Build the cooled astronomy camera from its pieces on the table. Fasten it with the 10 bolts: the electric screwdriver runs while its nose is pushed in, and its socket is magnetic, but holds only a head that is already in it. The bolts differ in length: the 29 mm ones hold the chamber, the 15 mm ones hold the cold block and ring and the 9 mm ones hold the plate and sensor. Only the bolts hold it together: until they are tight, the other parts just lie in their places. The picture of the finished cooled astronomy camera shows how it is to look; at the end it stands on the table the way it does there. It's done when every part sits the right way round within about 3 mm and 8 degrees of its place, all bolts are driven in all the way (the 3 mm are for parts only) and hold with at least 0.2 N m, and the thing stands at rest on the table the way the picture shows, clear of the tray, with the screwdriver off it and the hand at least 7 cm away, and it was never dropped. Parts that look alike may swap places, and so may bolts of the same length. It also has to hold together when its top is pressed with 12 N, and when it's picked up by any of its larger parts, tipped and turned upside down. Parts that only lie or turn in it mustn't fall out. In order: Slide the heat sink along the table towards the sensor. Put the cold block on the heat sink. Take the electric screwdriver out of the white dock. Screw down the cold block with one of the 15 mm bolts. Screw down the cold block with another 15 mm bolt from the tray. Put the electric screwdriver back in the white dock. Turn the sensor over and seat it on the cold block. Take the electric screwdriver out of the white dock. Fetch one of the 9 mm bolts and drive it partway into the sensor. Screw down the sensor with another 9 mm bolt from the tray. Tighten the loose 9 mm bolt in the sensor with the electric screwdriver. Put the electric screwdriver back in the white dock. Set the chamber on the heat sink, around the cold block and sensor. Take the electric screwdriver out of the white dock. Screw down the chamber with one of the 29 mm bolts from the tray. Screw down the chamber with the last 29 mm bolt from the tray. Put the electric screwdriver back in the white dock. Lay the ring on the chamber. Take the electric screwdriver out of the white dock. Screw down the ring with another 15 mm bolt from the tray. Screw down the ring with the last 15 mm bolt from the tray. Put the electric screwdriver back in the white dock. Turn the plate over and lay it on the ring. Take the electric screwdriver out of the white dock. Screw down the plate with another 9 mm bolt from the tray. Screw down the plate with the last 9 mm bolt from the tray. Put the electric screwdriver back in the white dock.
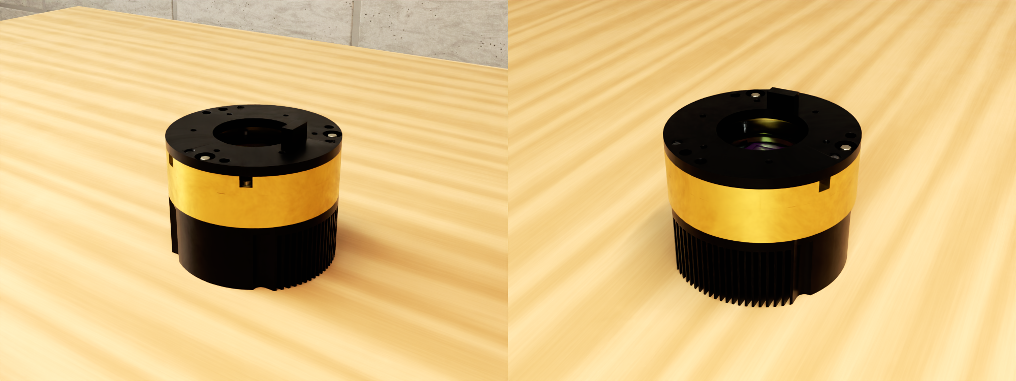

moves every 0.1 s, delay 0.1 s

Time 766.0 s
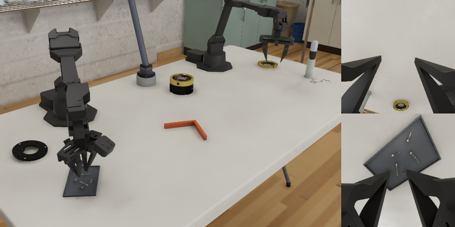C527 R437667474500600503553497585031 L623634654501600496404502528059

L559466547495470497500
L555467551496470497500
L552467553496470497500
L549468557496470497500
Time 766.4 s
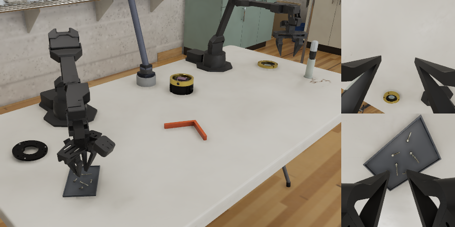C527 R437667474500600503553497585031 L642631668501600496400501495059

L547469560496471496500
L544469563496470496500
L540468564496470496500
L537468566497470496500
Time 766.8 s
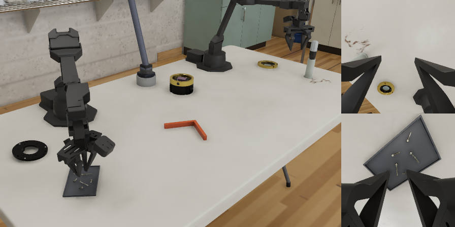C527 R437667474500600503553497585031 L657629686501600497407500464059

L533468567497470496500
L530469568497470495500
L527471567497471495500
L526480560498473496500
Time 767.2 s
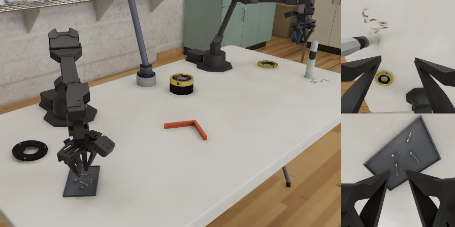C527 R437667474500600503553497585031 L668626706501600497423499436059

L527491551499476498500
L529501534499481498500
L532511518500487499500
L528514504
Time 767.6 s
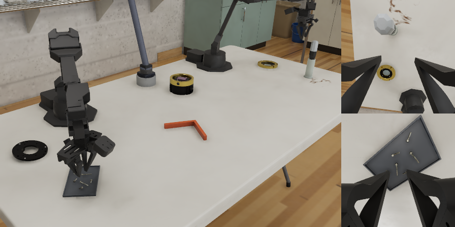C527 R437667474500600503553497585031 L676624722503600497443500418059

L522511496
L514505494
hold
hold
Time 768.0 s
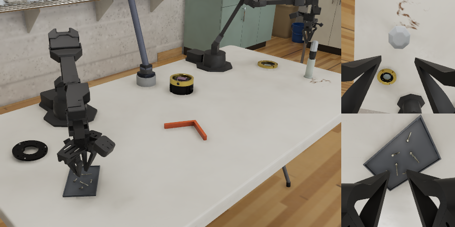C527 R437667474500600503553497585031 L683630723502600498448499414059

hold
hold
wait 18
L504495497
L508499495499500498500
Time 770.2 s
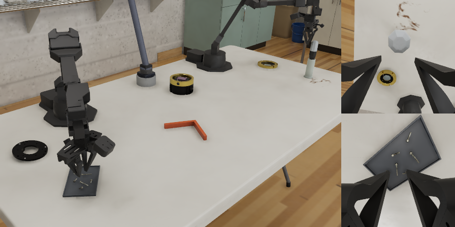C527 R437667474500600503553497585031 L684631723502600498448499414059

L512503492
L515508489
L517511488
L517514487498499497500
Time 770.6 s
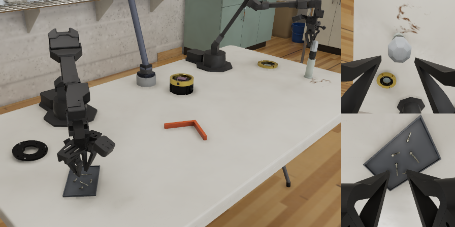C527 R437667474500600503553497585031 L687634721502600498449499414059

L515514489
L511512492499499498500
L507508495
L504504496
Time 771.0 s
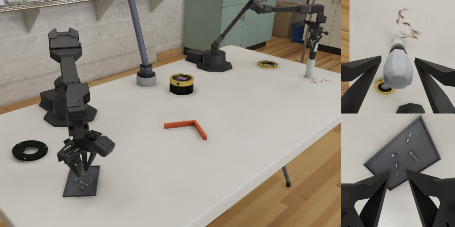C527 R437667474500600503553497585031 L690640719502600497449499414059

hold
hold
hold
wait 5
L500497499499500499460
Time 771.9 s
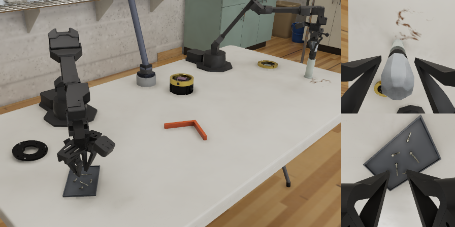C527 R437667474500600503553497585031 L691641718503600497449499414059

L500497499499500499460
L500496499499500499460
L501496499500500499460
L501495499500500499460
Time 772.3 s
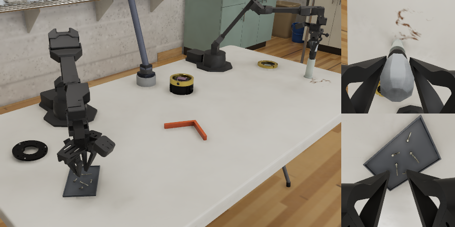C527 R437667474500600503553497585031 L691642718502600497449499414036

hold
hold
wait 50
R501490497498500499479
R501496498
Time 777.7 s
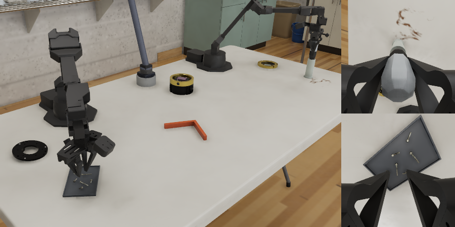C527 R437667474500600503553497585031 L691642718502600498450499414033

R501504498498501499500
R501511498
R500516498497502498500
R500515498
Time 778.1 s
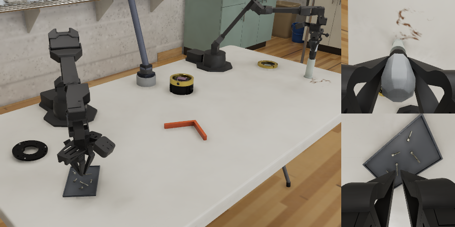C527 R438669474501600502553498584009 L691642718502600498450499414033

R499512497
R499506497
hold
hold
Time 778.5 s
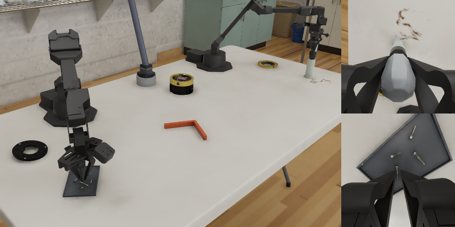C527 R438674474502600501554498584009 L691642718502600498450499414033

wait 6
R500498498
R500500499
R499502499
R499504499
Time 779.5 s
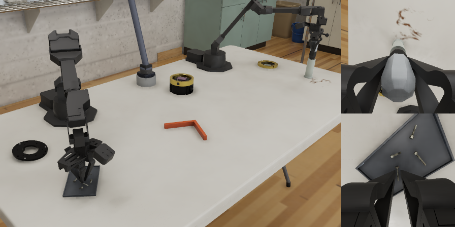C527 R438674474502600501554498584009 L691642718502600498450499414033

R498505499
hold
R499501498
hold
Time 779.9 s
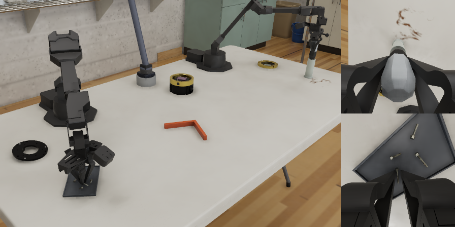C527 R437676474502600501554498584009 L691642718502600498450499414033

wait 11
R500496497498500499500
R501490496497500499500
R502487495
R502486495496500499500
R502486495496500499492
hold
hold
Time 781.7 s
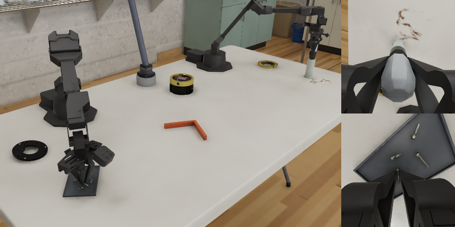C527 R437676474502600500554499584003 L691642718502600498450499414033

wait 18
R502485496
R503476495496501498500 L500487498499501498500
R505464495495501498500 L501477499
R511455496494502497500 L500466500
R518449497494503495500 L499456500499501496500
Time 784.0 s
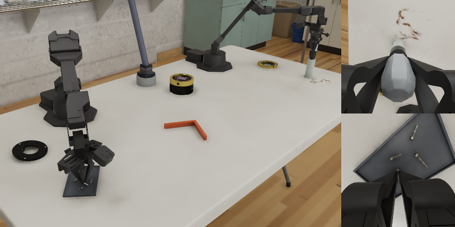C527 R437675474502600501555498583002 L691640718502600498449499414033

R530454501494506493500 L497443501499501493500
R540463508496508492500 L495429502497501490500
R552470514497511490500 L491420501496501487500
R561473519499513488500 L486417499495502486500
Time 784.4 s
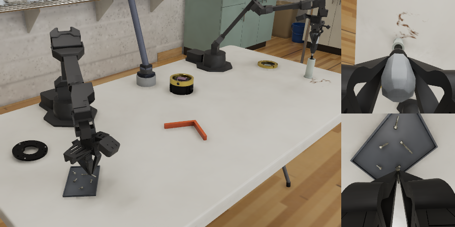C527 R445669476506600500561496579002 L690630719503600498449500414033

R567474525500515487500 L483420494495504485500
R571476530501516486500 L482427487495508485500
R572477534502517486500 L480441474494513487500
R571476536504517486500 L477454462494518489500
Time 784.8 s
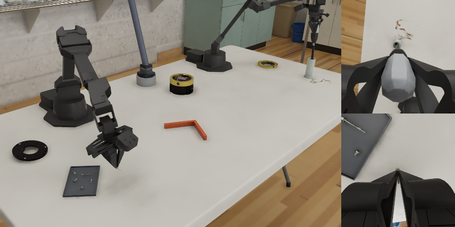C527 R464667485517598503573485567002 L687616717511599495445502417033

R569475537505517487500 L472463451494522490500
R566474538506516488500 L468469444494525490500
R562474539507516488500 L465472441493526491500
R558474541508515489500 L463472441493526491500
